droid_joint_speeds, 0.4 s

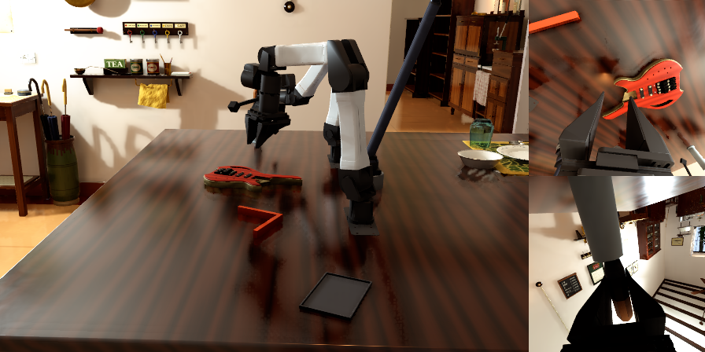R joints -43 -5 146 -45 89 -1, 381 -594 904, 74 -66 -11, 67 75 -2, 27. L joints 40 8 87 79 90 -103, 350 116 922, 8 -6 -100, 60 -80 10, 40. Camera 263 1599 1262, 4 -96 -28, -100 -4 1

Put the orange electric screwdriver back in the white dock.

[-0.01, 0.09, 0.10, -0.23, 0.00, -0.01, 0.77, 0.00, 0.00, 0.00, 0.00, 0.00, 0.00, 0.46]
